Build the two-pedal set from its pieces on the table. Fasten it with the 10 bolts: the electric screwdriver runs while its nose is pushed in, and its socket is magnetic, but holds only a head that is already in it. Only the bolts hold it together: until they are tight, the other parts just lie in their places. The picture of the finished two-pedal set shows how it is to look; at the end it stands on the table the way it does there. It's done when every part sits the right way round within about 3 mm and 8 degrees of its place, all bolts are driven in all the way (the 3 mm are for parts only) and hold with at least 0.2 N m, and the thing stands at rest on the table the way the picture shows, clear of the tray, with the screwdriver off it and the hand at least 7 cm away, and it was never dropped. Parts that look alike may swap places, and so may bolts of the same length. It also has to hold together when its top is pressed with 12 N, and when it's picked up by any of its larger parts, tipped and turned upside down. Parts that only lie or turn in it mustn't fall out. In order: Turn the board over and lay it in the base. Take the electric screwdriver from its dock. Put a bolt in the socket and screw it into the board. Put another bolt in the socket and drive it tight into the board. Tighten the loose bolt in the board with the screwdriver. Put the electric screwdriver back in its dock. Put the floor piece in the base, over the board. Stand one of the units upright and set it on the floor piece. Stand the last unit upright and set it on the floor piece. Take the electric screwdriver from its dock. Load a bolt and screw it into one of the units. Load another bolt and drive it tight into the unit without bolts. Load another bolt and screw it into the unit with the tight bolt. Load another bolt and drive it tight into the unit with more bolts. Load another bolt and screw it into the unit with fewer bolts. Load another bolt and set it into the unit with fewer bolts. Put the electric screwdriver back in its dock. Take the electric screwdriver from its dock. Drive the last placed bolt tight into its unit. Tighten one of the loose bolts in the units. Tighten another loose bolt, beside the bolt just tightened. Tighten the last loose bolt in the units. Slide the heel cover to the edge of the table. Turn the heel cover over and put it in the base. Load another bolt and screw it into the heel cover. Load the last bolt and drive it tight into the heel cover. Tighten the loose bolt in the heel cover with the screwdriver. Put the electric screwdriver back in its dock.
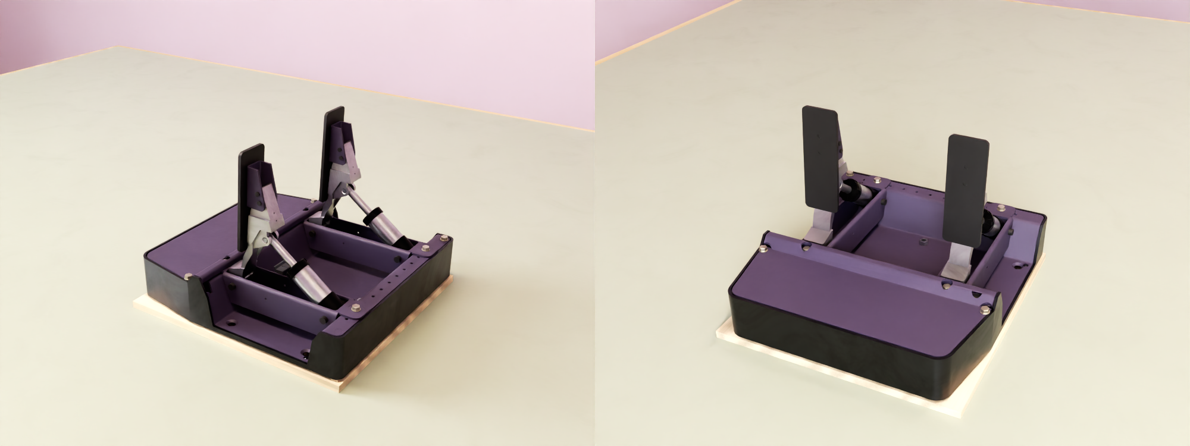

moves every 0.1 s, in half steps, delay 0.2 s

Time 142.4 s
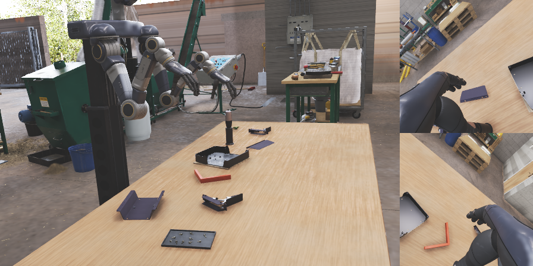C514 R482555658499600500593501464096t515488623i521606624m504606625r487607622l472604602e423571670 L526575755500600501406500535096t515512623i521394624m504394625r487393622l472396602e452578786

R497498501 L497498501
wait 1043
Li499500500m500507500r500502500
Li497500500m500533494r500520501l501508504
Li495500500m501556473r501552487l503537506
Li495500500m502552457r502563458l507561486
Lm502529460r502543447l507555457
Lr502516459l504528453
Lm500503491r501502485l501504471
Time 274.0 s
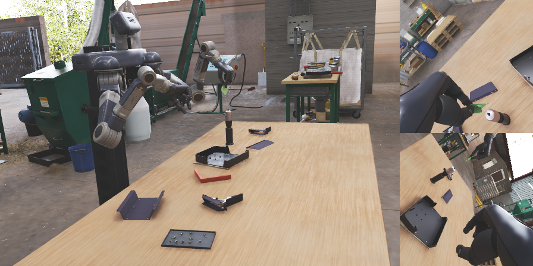C514 R483573667547588495552477582013t515527625i515567625m506544574r490540566l479539560e399591637 L531563772496600501416496555000t515461624i517450625m506455563r490457556l478459551e492575821

R520490522491470490500 L486492406498462537500e536432457
R519492519492472493500 L487496409498460537500e530442449
R519492517493472491500 L486498411500460538500e526448443
R519490517493472491500 L484498412500460536500e521448446
R519490517493472491500 L481500413498460535500e514446452
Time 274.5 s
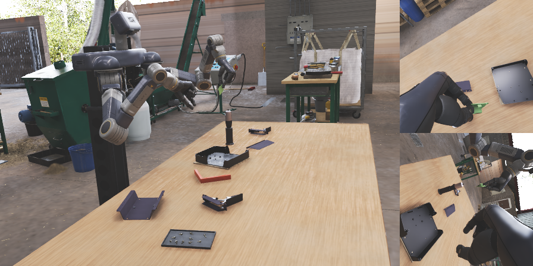C514 R490570673555583503521482596013t515527625i515567625m506544574r490540566l479539560e409586635 L526560744460591491411463526000t515461624i517450625m506455563r490457556l478459551e504553809

R518492517493474491500 L481506415498462535500e508448458
R514496515494480494500 L482522418499464534500e505458461
R513504513495486496500e522496499 L482538422499464534500e504474463
R516512510497490497500 L481552426499464534500
R520516509499494497500 L485560427500466532500e500530451
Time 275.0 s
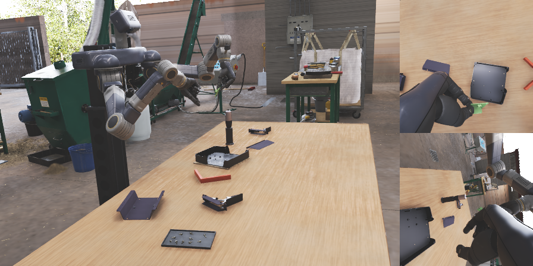C514 R495568677560579511499487599013t515527625i515567625m506544574r490540566l479539560e414582635 L522561721440576475422437498000t515461624i517450625m506455563r490457556l478459551e506542799

R521520507 L485566427498468531500
R519526507500498500500 L484570429498468529500
R519524507 L482568430500466530500
R517522506 L482562437501470528500
R511516504e500500506 L485546451499476521500e489526464
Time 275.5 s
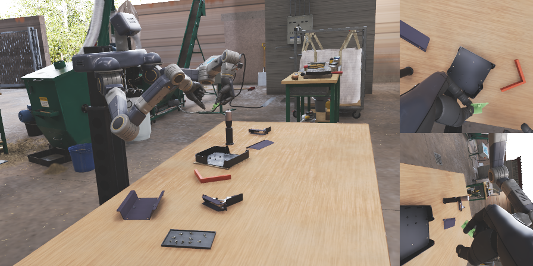C514 R501575680560579514493488599013t515527625i515567625m506544574r490540566l479539560e419584636 L517579697431553451452416476000t515461624i517450625m506455563r490457556l478459551e505552783

R508510503 L490528467500484513500
R501504503 L496512488
L498504499499498502500
L499498504
hold
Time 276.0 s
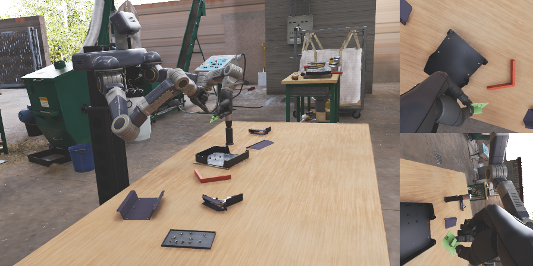C514 R503578680560579514493488599013t515527625i515567625m506544574r490540566l479539560e418585637 L515588687432543441469410470000t515460624i517450625m506455563r490457556l478459551e504556778

hold
hold
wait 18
R501504503503500499500
R505512504507496498500
R511520504511492498500
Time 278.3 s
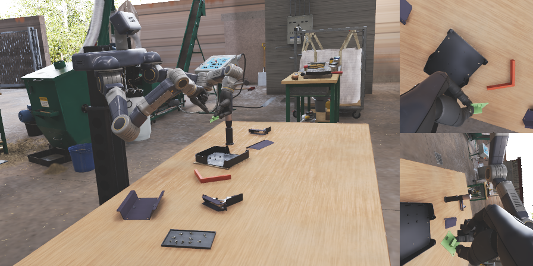C514 R503578680560579514493488599013t515527625i515567625m506544574r490540566l479539560e418585637 L515588687432543440469410470000t515460624i517450625m506455563r490457556l478459551e504556778

R517526506514490496500
R517528506511492498500
R513522505506496500500
R508514507
R504508506
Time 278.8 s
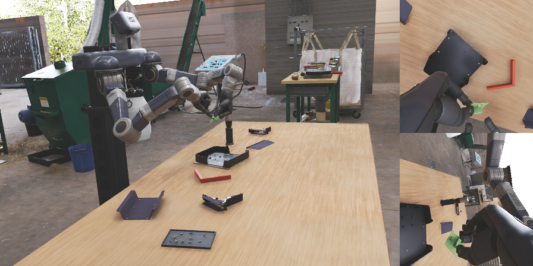C514 R507584681560576525487479597013t515527625i515567625m506544574r490540566l479539560e419589641 L515588687432543440469410470000t515460624i517450625m506455563r490457556l478459551e504556778

R503504503
hold
hold
hold
hold
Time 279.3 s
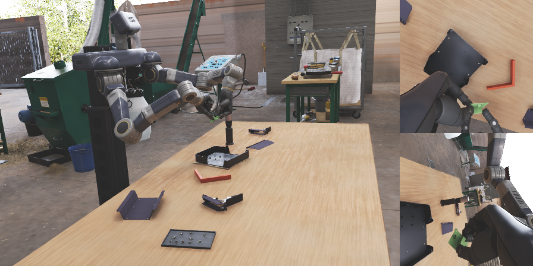C514 R509586682560576526486478596013t515527625i515567625m506544574r490540566l479539560e420589642 L515588687432543440469410470000t515460624i517450625m506455563r490457556l478459551e504556778

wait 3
Rt500506500i500496500
hold
Rt500506500i500495500
Rt500500499i500495500 Lt503488496i501507497
Ri500495500
Ri501495500
hold
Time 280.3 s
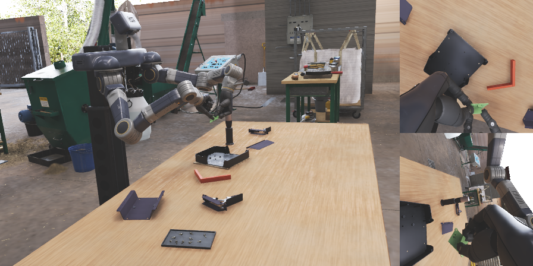C514 R509586682560576526486478597006t515531625i515562625m506544574r490540566l479539560e420589642 L515588687432543440469410470000t515460624i517450625m506455563r490457556l478459551e504556778

Rt500505499i500497499m500500499l500500499 Li501506498
Rt501509498i501495498m500500497r500500497l500500497
hold
Ri501495498m500500497r500500497
Rt500505499m500500497r500500497l501501498 Li501507497
